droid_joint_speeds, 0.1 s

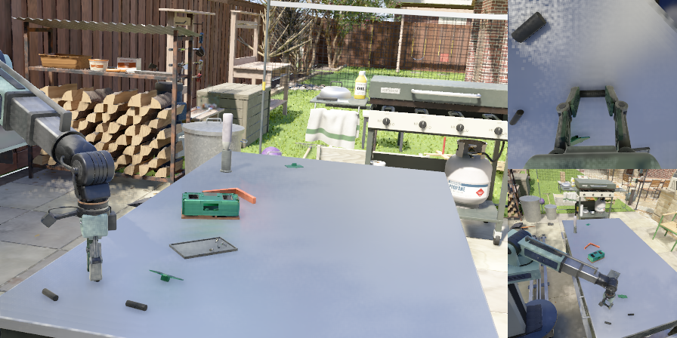R joints 33 76 91 91 0 -76 -66, 571 -339 22, 1 0 -100, -55 84 -1, 43. Torso joints 675. Base. Camera 1148 -1490 555, -19 95 -23, 98 21 5

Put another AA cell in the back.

[-0.02, 0.11, -0.009, -0.009, 0.00, -0.11, 0.02, 0.60, 0.000, 0.000, 0.000, 0.00]
